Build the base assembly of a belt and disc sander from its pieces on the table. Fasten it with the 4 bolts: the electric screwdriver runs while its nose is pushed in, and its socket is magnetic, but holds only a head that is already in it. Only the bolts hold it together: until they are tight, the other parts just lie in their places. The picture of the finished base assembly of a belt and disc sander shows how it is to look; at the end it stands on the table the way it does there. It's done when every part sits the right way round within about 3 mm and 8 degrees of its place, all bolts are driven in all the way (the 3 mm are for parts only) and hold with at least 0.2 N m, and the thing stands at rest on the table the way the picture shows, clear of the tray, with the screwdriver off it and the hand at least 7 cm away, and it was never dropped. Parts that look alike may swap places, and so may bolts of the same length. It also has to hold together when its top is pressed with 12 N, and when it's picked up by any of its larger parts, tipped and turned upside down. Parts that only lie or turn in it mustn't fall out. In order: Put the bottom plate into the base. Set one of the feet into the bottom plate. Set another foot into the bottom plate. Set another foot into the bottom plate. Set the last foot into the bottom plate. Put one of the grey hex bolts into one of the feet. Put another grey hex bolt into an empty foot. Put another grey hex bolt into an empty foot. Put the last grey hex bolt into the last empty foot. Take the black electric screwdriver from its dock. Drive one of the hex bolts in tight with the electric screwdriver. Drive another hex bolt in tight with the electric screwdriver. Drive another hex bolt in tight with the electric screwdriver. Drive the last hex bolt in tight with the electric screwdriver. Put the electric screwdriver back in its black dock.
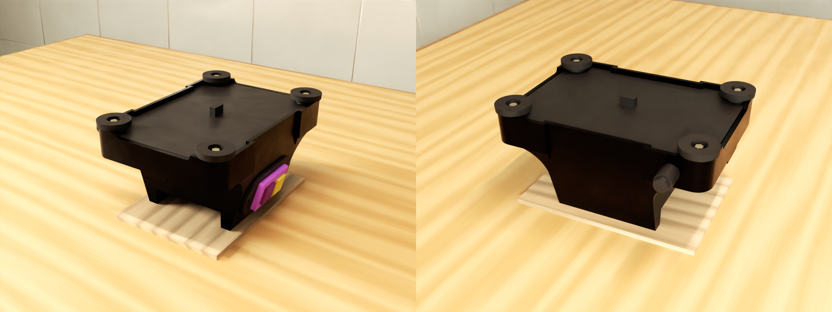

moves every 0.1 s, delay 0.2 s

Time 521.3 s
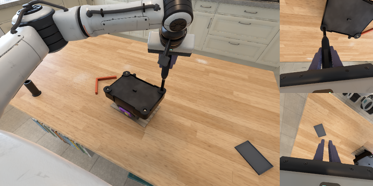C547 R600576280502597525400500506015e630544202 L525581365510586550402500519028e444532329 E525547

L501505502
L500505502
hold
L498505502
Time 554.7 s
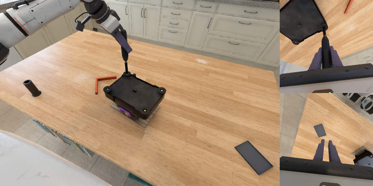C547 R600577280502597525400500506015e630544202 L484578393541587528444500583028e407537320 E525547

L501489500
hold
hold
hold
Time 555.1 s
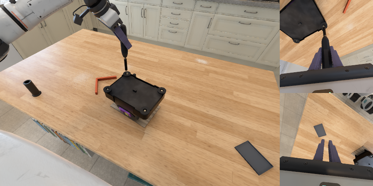C547 R600577280502597525400500506015e630544202 L484573393541587528444500583028e408536321 E525547

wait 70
L500500499
L501501498501500500500
L502503497502500501500
L502503496502500501500
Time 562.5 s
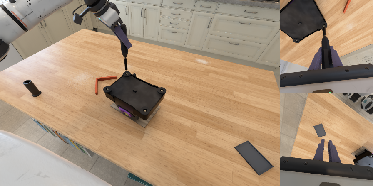C547 R600577280502597525400500506015e630544202 L484574393541587528444500583028e408536320 E525547

L501503497502500500500
L501503497502500500500
L501504497502500500500
L502503496502500500500
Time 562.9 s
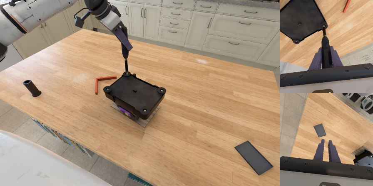C547 R600577280502597525400500506015e630544202 L485575392541586531444497583028e406537319 E525547

L501502496503500501500
L500502496503500501500
L500502496503500500500
L501502495503500500500
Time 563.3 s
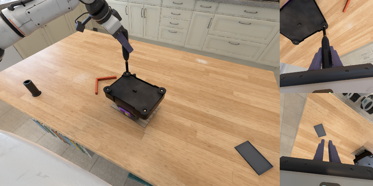C547 R600577280502597525400500506015e630544202 L485577390540585535444493582028e404538318 E525547

L501501495504500501500
L501501496504500501500
L500501496504500501500
L500501495503500501500
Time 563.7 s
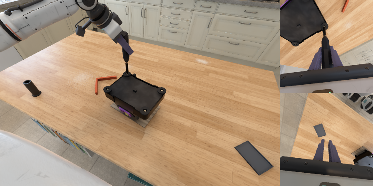C547 R600577280502597525400500506015e630544202 L486578388539583539444488582028e402538317 E525547

L500500497502500500500
L500500500
L499500502e499497499
Re500498498 L498499503
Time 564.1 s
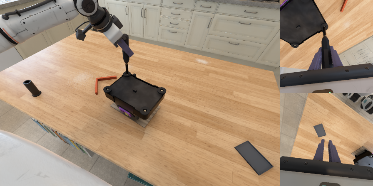C547 R600577280502597525400500506015e630544202 L486579387539582543444484581028e400539316 E525547

L497499504
L497500505
L497500506
L499501504499500500500
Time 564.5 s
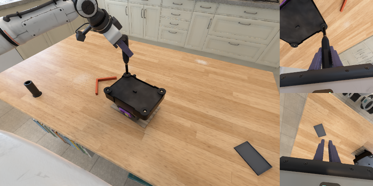C547 R600578280502597525400500506015e630544202 L485580388539582542444485581028e400540316 E525547

L499501503498500500500
L499501504496500500500
L499501505496500499500
L499501504496500499500
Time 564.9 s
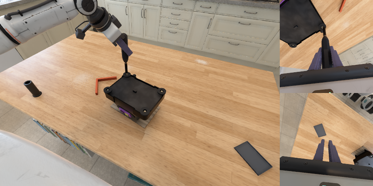C547 R600578280502597525400500506015e630544202 L484580390539583541444486582028e402540317 E525547

L499501504496500499500
L499501505495500500500
L499501505495500500500
L499501504496500499500
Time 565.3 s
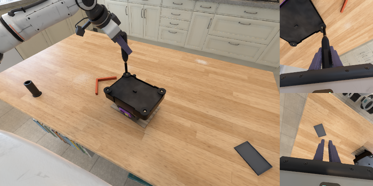C547 R600578280502597525400500506015e630544202 L484580393540584535444493582028e405539319 E525547

L499501505497500499500
L499501505496500499500e507496504
L499501505496500500500
L499501505497499500500
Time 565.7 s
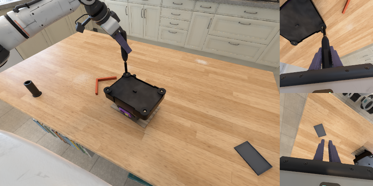C547 R600578280502597525400500506015e630544202 L484580394541586529444499583028e408538321 E525547

L500501505497499500500
L499501505496500499500
L499501506496500499500
L499501505497500499500
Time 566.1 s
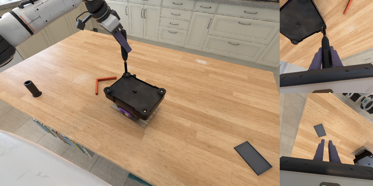C547 R600578280502597525400500506015e630544202 L483580396542588524443504582028e412538322 E525547

L500501505497500499500
L500502505496500500500
L500502505497500500500
L500502503498500500500
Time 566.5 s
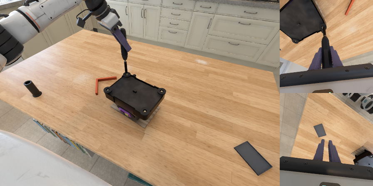C547 R600578280502597525400500506015e630544202 L483580398543588518444511582028e417537324 E525547

hold
L500502498501499500500
L500501496502499500500
L500501495502500501500
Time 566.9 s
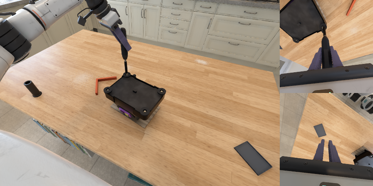C547 R600578280502597525400500506015e630544202 L483580399544589515444513582028e418537325 E525547

L500502494502500501500
L500502495502500501500
L501502495503500500500
L501502495503500500500
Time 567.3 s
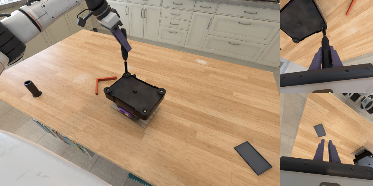C547 R600578280502597525400500506015e630544202 L483580397543588519443510582028e414538323 E525547

L500501495503500501500
L500502495503500501500
L500502495503500501500
L500502495503500501500
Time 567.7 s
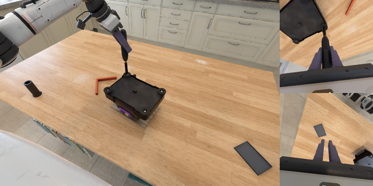C547 R600578280502597525400500506015e630544202 L484580395542588523443505582028e410538322 E525547

L500503495502500501500
L500503496502500501500
hold
hold
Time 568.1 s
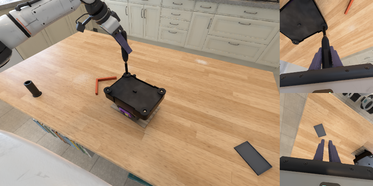C547 R600578280502597525400500506015e630544202 L484580393542586528443501582028e407539320 E525547

L498503501
L499504501
L499505501
L499506501
